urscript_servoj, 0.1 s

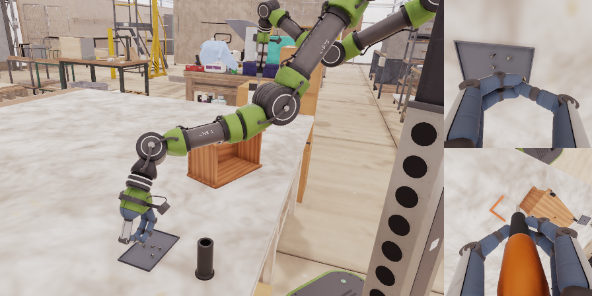R joints -23 50 74 -19 -105 -131, 673 26 413, -17 20 -96, -82 51 25, 18, tips 0 -18 144, 12 19 146, -12 16 146. L joints 76 27 52 -35 -55 -118, 179 795 55, 0 0 -100, -55 83 0, 0, tips 0 4 128, 12 -3 130, -12 -4 130. Torso joints 716. Base. Camera -478 1004 565, 77 -53 -35, -55 -83 4
servoj([-0.4016, 0.8748, 1.2972, -0.3365, -1.8380, -2.2920]) # right
rq_move(218) # right
set_thumb([0.000, -0.018, 0.144]) # right
set_index([0.012, 0.019, 0.146]) # right
set_middle([-0.012, 0.016, 0.146]) # right
servoj([1.3193, 0.4725, 0.9046, -0.6148, -0.9615, -2.0551]) # left
rq_move(255) # left
set_thumb([0.000, 0.004, 0.128]) # left
set_index([0.012, -0.003, 0.130]) # left
set_middle([-0.012, -0.004, 0.130]) # left
set_torso([0.716])
set_base([0.000, 0.000, 0.0000])

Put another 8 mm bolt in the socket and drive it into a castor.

servoj([-0.4145, 0.8728, 1.3129, -0.3478, -1.8515, -2.2899]) # right
rq_move(248) # right
set_thumb([0.000, 0.002, 0.135]) # right
set_index([0.012, 0.000, 0.138]) # right
set_middle([-0.012, 0.001, 0.140]) # right
servoj([1.3292, 0.4879, 0.8728, -0.6103, -0.9445, -2.0562]) # left
set_thumb([0.000, 0.002, 0.126]) # left
set_index([0.012, -0.002, 0.129]) # left
set_middle([-0.012, -0.002, 0.129]) # left
set_base([-0.017, 0.025, 0.0377])
